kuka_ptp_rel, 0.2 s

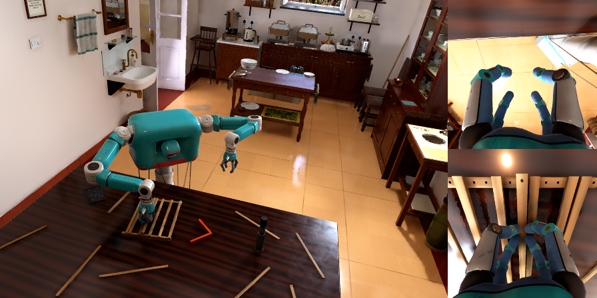R joints 64 55 -64 98 75 -87 -138, 490 -263 807, 4 -3 -100, -97 -22 -4, 14, tips 0 -13 121, 15 0 122, 0 15 122, -15 0 122. L joints 69 82 -56 131 -82 90 -25, 349 301 930, 0 0 -100, -1 -100 0, 49, tips 0 32 123, 31 0 123, 0 -31 123, -31 0 123. Torso joints 378. Base. Camera 1869 -632 2069, -75 44 -49, 46 88 8

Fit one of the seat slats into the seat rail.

R: PTP_REL {A1 -0.04, A2 -0.15, A3 -0.07, A4 -0.06, A5 -0.12, A6 0.07, A7 0.08}
R: GRIP(0.0)
L: GRIP(49.4)
